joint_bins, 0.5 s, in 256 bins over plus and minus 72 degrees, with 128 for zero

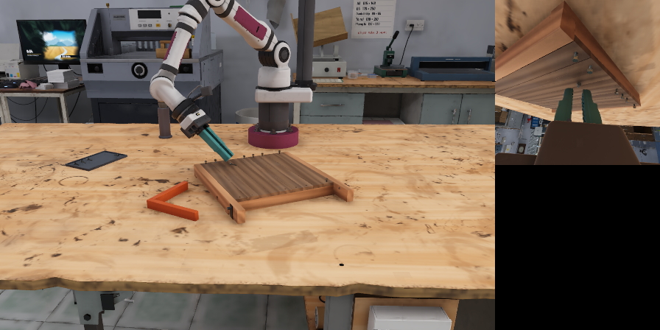R joints 46 50 100 22 76 7, 335 -127 60, 19 69 -69, -96 27 0, 12. Camera 1349 -32 384, -94 -4 -33, -4 100 -1

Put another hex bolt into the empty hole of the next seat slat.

133 138 120 125 145 117 39
